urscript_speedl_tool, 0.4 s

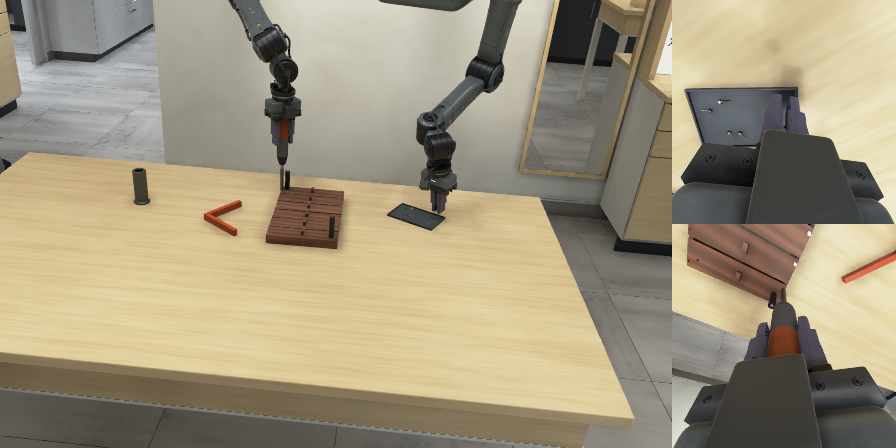R -118 699 1776, 0 100 -1, -85 -1 -53, 34. L 353 853 1693, 15 98 15, 72 0 -70, 8. Base. Camera 893, 3 48 88, 100 -6 0

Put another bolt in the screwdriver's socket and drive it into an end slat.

speedl(in_tool([0.000, 0.000, 0.000, 0.00, 0.00, 0.00]), a=5) # right
rq_move(255) # right
speedl(in_tool([-0.002, 0.001, 0.005, 0.00, 0.00, 0.00]), a=5) # left
rq_move(206) # left
set_base([0.000, 0.000, 0.000])
